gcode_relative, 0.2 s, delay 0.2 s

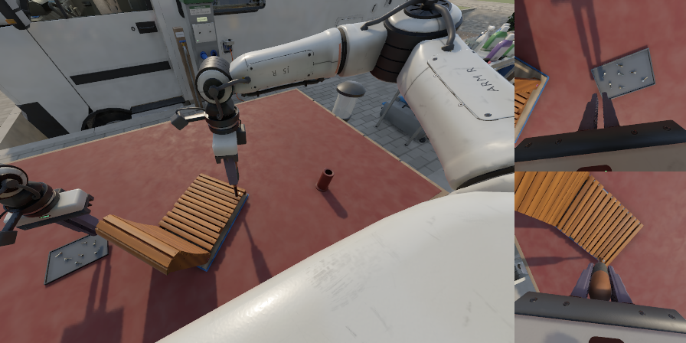R 453 -102 161, -1 0 -100, 95 -30 -1, 33. L 518 311 47, 5 -1 -100, 11 99 0, 11. Base. Head -25 50. Camera 140 -33 548, 58 -27 -77, -42 -91 0

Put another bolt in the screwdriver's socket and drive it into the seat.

T1 G91 G1 X-0.9 Y0.4 Z-1.1 A0.0 B0.0 C0.0 S0.0
